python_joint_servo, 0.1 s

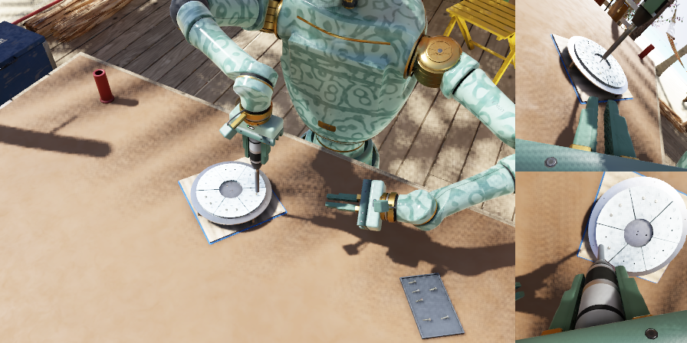R joints 130 14 -105 87 146 -101 98, 530 -33 215, 0 1 -100, 1 -100 -1, 33. L joints 77 69 -85 112 -32 39 -78, 486 152 111, 17 -95 -27, -85 -28 44, 9. Torso joints 201. Base. Camera 1157 340 976, -57 -34 -75, -51 86 0
right.servo_j([2.261, 0.248, -1.824, 1.510, 2.548, -1.763, 1.718])
right.gripper.move(0.033)
left.servo_j([1.342, 1.204, -1.486, 1.950, -0.563, 0.683, -1.360])
left.gripper.move(0.009)
torso.move(0.201)
base.move(0.000, 0.000, 0.000)

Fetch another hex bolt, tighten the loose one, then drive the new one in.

right.servo_j([2.230, 0.275, -1.834, 1.514, 2.509, -1.750, 1.692])
right.gripper.move(0.023)
left.servo_j([1.429, 1.213, -1.555, 1.916, -0.633, 0.738, -1.154])
